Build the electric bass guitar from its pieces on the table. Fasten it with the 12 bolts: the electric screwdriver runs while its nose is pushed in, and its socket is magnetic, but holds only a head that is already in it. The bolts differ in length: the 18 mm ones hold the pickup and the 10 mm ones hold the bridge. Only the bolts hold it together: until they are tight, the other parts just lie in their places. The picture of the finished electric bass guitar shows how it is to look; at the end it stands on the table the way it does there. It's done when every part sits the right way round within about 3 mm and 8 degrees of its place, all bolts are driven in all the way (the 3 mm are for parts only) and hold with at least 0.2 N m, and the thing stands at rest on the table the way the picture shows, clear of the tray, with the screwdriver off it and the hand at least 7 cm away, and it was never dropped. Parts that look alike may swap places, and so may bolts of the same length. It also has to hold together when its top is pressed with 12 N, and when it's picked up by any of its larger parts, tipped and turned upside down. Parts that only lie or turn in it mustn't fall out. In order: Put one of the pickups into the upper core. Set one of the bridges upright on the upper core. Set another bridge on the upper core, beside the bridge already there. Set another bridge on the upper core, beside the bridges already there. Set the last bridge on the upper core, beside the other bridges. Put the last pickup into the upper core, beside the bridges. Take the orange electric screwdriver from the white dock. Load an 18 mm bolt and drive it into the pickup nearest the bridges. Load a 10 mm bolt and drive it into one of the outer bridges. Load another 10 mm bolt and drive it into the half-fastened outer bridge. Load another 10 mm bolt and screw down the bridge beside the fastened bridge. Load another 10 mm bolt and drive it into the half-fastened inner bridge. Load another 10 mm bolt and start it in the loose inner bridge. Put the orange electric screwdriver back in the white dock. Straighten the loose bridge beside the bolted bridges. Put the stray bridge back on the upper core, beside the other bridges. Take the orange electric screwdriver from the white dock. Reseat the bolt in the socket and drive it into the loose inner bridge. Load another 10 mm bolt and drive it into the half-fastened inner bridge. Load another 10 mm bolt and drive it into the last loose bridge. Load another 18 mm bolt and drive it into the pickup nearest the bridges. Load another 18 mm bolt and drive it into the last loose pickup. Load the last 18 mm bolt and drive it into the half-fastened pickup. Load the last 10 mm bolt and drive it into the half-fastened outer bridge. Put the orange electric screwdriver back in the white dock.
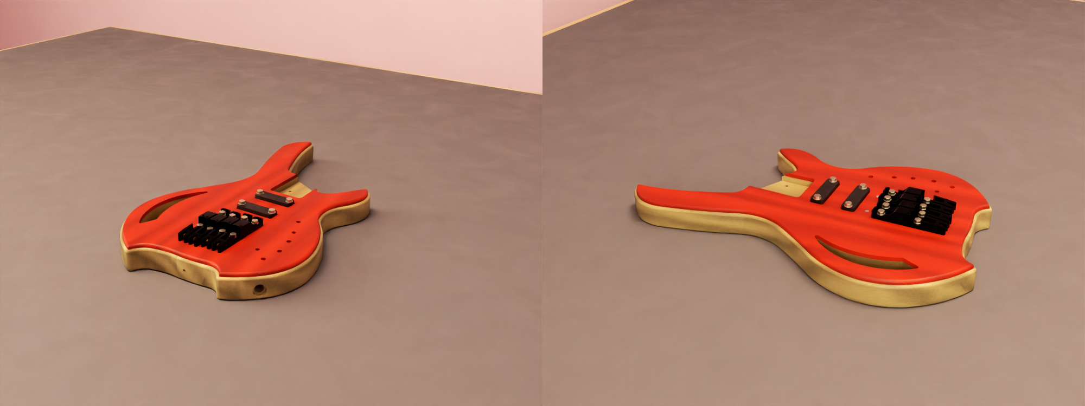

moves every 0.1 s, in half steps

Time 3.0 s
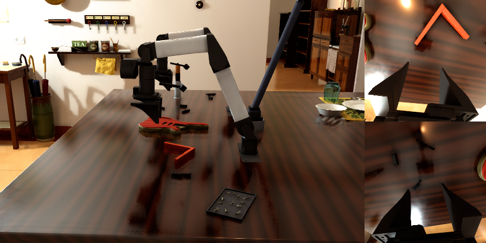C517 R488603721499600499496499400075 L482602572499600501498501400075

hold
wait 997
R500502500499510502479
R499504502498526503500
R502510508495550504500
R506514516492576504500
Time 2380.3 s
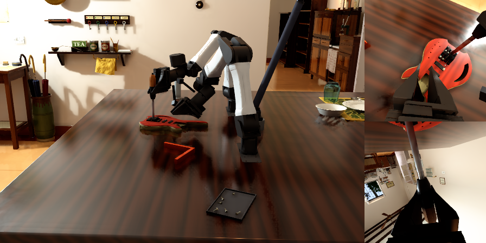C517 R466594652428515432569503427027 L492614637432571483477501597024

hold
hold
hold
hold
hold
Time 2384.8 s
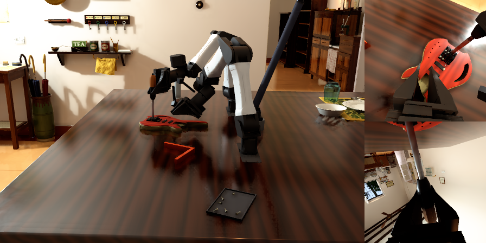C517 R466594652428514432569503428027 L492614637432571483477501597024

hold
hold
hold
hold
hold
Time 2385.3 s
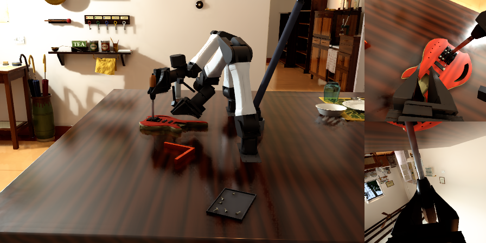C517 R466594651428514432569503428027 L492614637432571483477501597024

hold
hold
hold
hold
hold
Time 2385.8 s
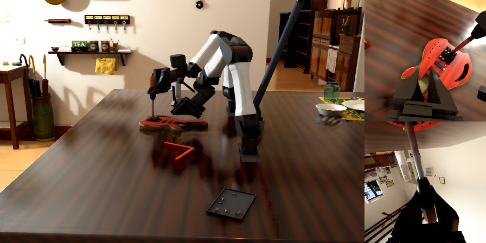C517 R466594651428514432569503428027 L492614637432571483477501597024

hold
hold
hold
hold
hold
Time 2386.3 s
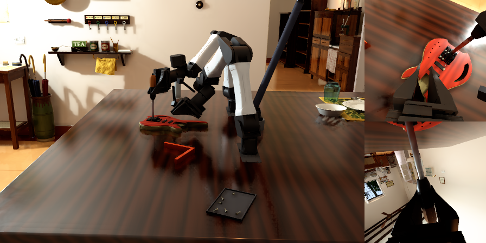C517 R466594651428514432569503428027 L492614637432571483477501597024

hold
hold
hold
hold
hold
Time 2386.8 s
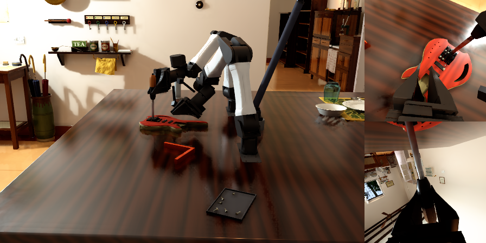C517 R466594651428514432569503428027 L492614637432571483477501597024

hold
hold
hold
hold
hold
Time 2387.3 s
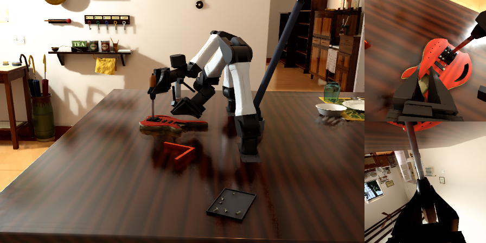C517 R466594651428514432569503428027 L492614637432571483477501597024

hold
hold
hold
hold
hold
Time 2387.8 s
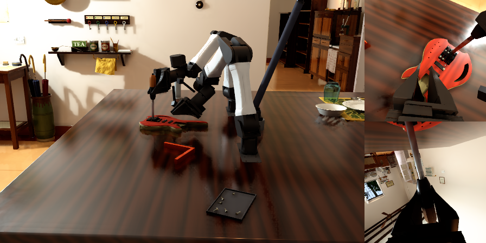C517 R466594651428514432569503428027 L492614637432571483477501597024

hold
hold
hold
hold
hold
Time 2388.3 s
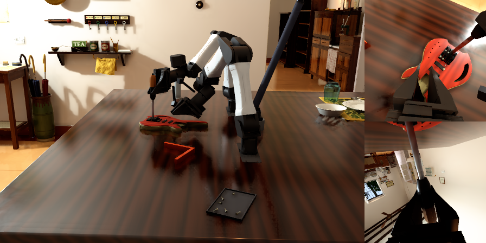C517 R466594651428514432569503428027 L492614637432571483477501597024

hold
hold
hold
hold
hold
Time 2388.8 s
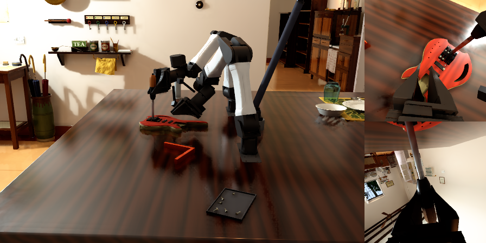C517 R466594651428514432569503428027 L492614637432571483477501597024

hold
hold
hold
hold
hold
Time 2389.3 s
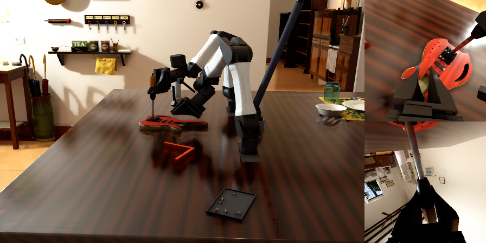C517 R466594651428514432569503428027 L492614637432571483477501597024

hold
hold
hold
hold
hold
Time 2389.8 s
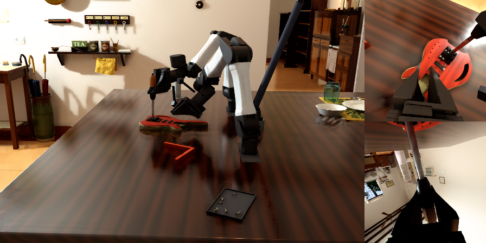C517 R466594651428514432569503428027 L492614637432571483477501597024

hold
hold
hold
hold
hold
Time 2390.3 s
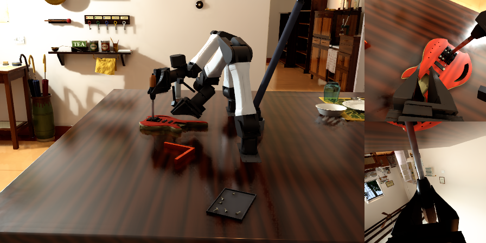C517 R466594651428514432569503428027 L492614637432571483477501597024

hold
hold
hold
hold
hold
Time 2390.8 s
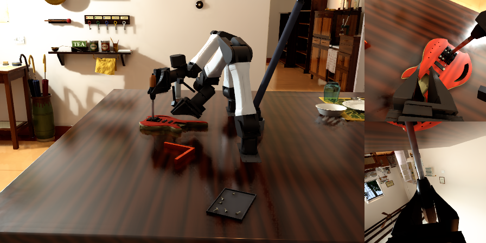C517 R466594651428514432569503428027 L492614637432571483477501597024

hold
hold
hold
hold
hold
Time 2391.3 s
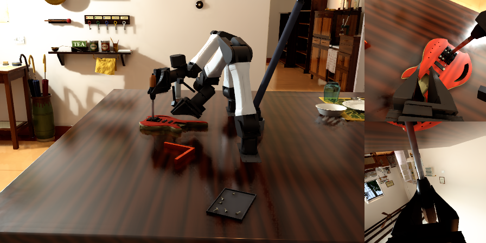C517 R466594651428514432569503428027 L492614637432571483477501597024

hold
hold
hold
hold
hold
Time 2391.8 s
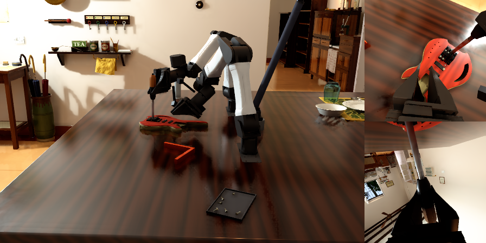C517 R466594651428514432569503428027 L492614637432571483477501597024

hold
hold
hold
hold
hold
hold
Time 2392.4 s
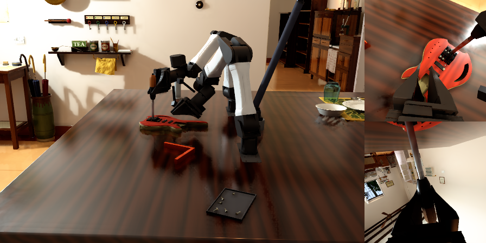C517 R466594651428514432569503428027 L492614637432571483477501597024

hold
hold
hold
hold
hold
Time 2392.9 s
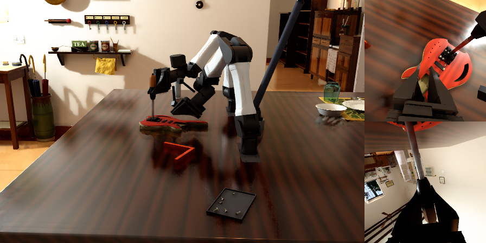C517 R466594651428514432569503428027 L492614637432571483477501597024

hold
hold
hold
hold
hold
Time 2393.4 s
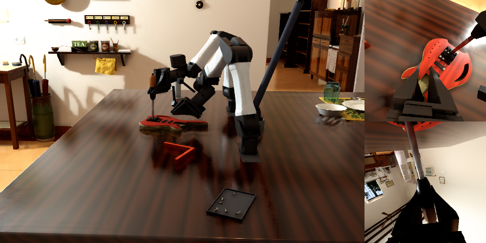C517 R466594651428514432569503428027 L492614637432571483477501597024

hold
hold
hold
hold
hold
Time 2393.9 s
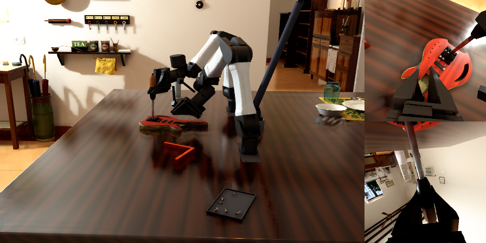C517 R466594651428514432569503428027 L492614637432571483477501597024

hold
hold
hold
hold
hold
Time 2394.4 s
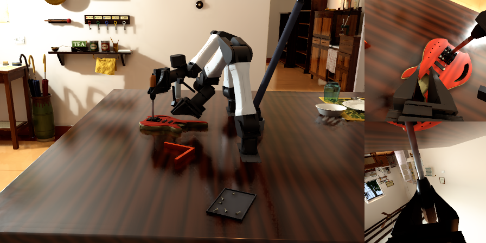C517 R466594651428514432569503428027 L492614637432571483477501597024

hold
hold
hold
hold
hold
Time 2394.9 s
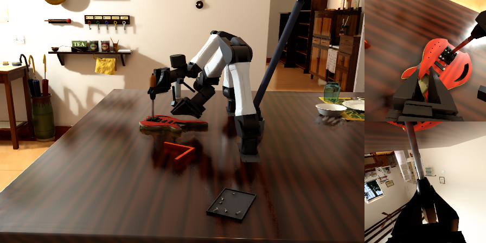C517 R466594651428514432569503428027 L492614637432571483477501597024

hold
hold
hold
hold
hold
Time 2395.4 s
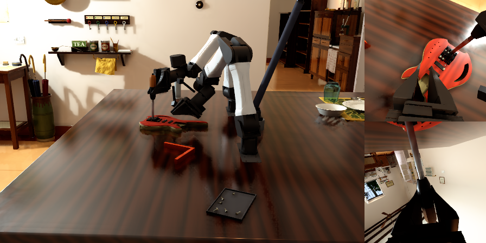C517 R466594651428514432569503428027 L492614637432571483477501597024

hold
hold
hold
hold
hold
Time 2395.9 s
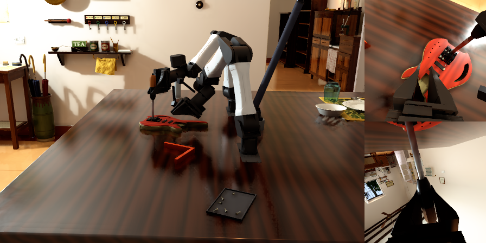C517 R466594651428514432569503428027 L492614637432571483477501597024

hold
hold
hold
hold
hold
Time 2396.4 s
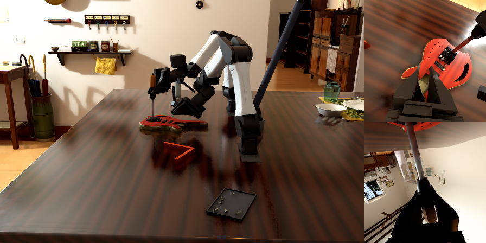C517 R466594651428514432569503428027 L492614637432571482477501597024

hold
hold
hold
hold
hold
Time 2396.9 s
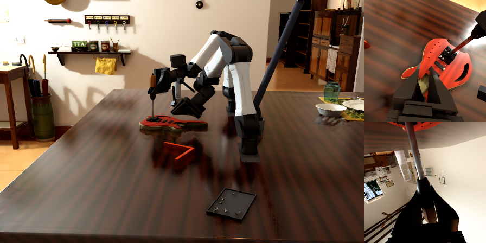C517 R466594651428514432569503428027 L492614637432571482477501597024

hold
hold
hold
hold
hold
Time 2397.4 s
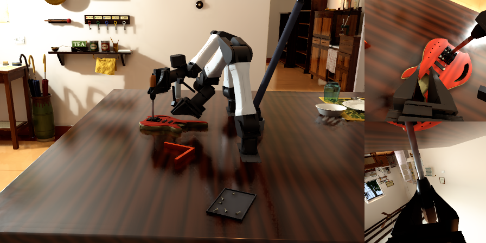C517 R466594651428514432569503428027 L492614637432571482477501597024

hold
hold
hold
hold
hold
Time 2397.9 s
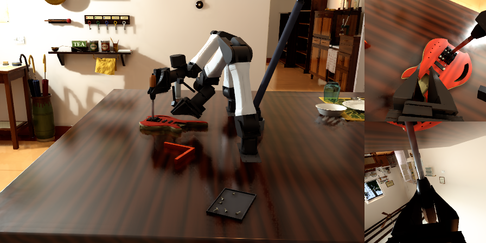C517 R466594651428514432569503428027 L492614637432571482477501597024

L498494499501500498500
L501486491506498492500
L503470485514494480500
L507448476524492468500
L509430465532488457500
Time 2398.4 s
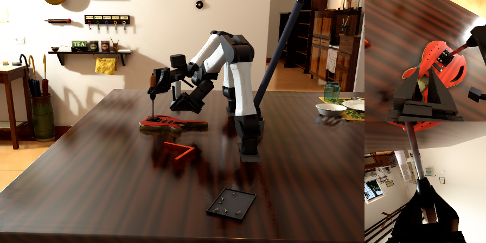C517 R466594651428514432569503428027 L491608635436576487474495596024

L515422454537484443500
L516432448539482430500
L519466445535480415500
L519510445529478406500
L513554453521476403500
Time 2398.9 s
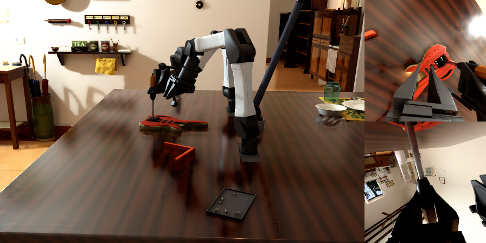C517 R466594651428514432569503428027 L485595626466594501455483588024

L506580463514478410500
L503578475507482430500
L503560482504488452500
L507536490
hold
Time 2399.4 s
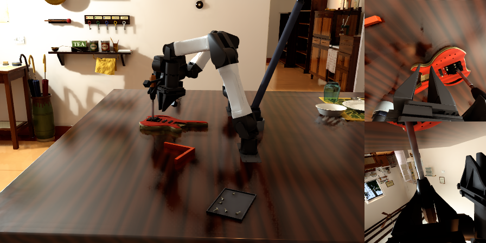C517 R466594651428514432569503428027 L483607621500600503442497581024

hold
hold
hold
hold
hold
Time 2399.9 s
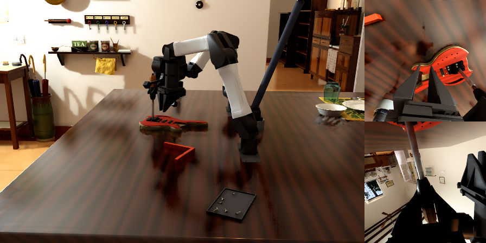C517 R466594651428514432569503428027 L484607621501600503442498581024

hold
hold
hold
hold
hold
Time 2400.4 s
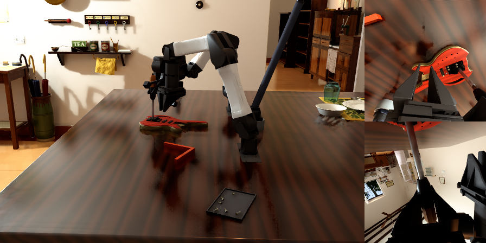C517 R466594651428514432569503428027 L484607621501600503442498581024

hold
hold
hold
hold
hold
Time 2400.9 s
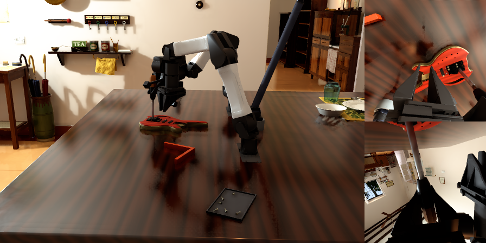C517 R466594651428514432569503428027 L484607621501600503442498581024

hold
hold
hold
hold
hold
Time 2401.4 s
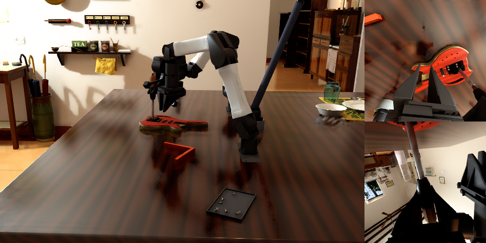C517 R466594651428514432569503428027 L484607621501600503442498581024

hold
hold
hold
hold
hold
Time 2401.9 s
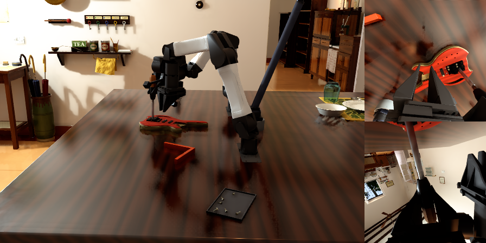C517 R466594651428514432569503428027 L484607621501600503442498581024

hold
hold
hold
hold
hold
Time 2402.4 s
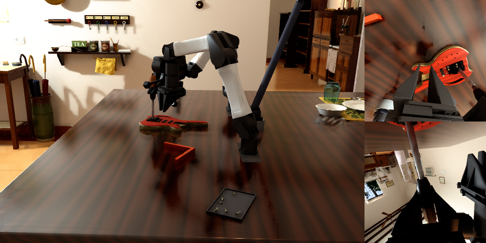C517 R466594651428514432569503428027 L484607621501600503442498581024

hold
hold
hold
hold
hold
